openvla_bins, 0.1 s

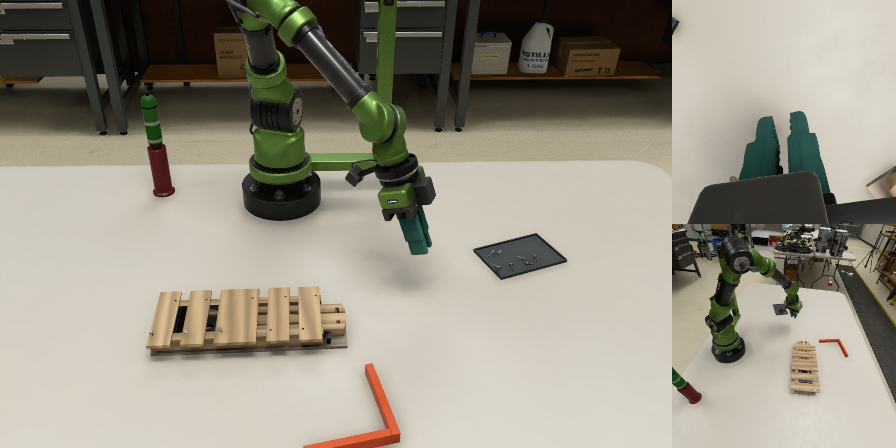R 140 33 1043, 32 86 40, -40 51 -76, 11. Camera 723, 0 -83 -56

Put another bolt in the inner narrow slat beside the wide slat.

136 127 133 129 106 119 30
